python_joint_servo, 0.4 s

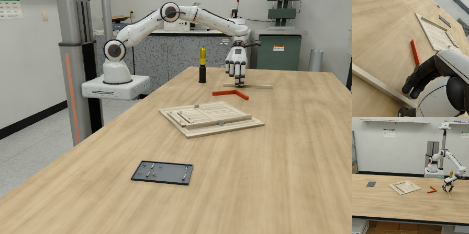R joints -24 52 60 -69 104 88, 727 138 787, 1 -5 -100, 3 -100 5, 28, tips 21 42 177, 34 91 178, 9 91 178, -14 57 94, -30 55 84. Torso joints 380. Base. Camera 859 -1474 1167, -28 90 -34, 96 29 -1
arm.servo_j([-0.416, 0.905, 1.046, -1.206, 1.817, 1.535])
arm.gripper.move(0.028)
arm.move_thumb(0.021, 0.042, 0.177)
arm.move_index(0.034, 0.091, 0.178)
arm.move_middle(0.009, 0.091, 0.178)
arm.move_ring(-0.014, 0.057, 0.094)
arm.move_little(-0.030, 0.055, 0.084)
torso.move(0.380)
base.move(0.000, 0.000, 0.000)

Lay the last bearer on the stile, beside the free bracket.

arm.servo_j([-0.416, 0.907, 1.056, -1.201, 1.805, 1.548])
arm.gripper.move(0.027)
arm.move_thumb(0.021, 0.043, 0.177)
arm.move_middle(0.009, 0.091, 0.177)
